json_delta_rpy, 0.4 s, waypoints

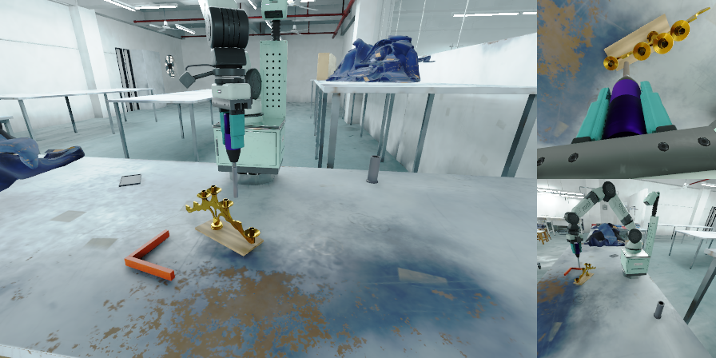R 470 61 269, 0 0 -100, -74 -67 -1, 36. Camera 1032 231 401, -92 -14 -36, -15 99 0

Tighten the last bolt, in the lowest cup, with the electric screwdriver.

{"arm": {"position": {"x": 22.9, "y": 38.6, "z": -24.4}, "rotation": {"roll": 0.0, "pitch": -0.2, "yaw": 0.0}, "grip": 0.27}}
